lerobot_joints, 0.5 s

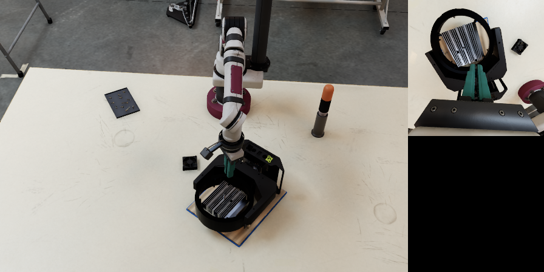R joints -3 40 76 -24 82 -143, 461 20 166, -8 -1 -100, -84 -53 8, 5. Camera 1338 30 1267, -68 -6 -73, -9 100 0
{"j1.pos": -2.8, "j2.pos": 39.8, "j3.pos": 75.5, "j4.pos": -23.9, "j5.pos": 82.2, "j6.pos": -142.9, "grip.pos": 6}

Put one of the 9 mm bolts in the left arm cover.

{"j1.pos": -9.5, "j2.pos": 58.6, "j3.pos": 42.6, "j4.pos": -28.5, "j5.pos": 95.1, "j6.pos": -165.7, "grip.pos": 0}
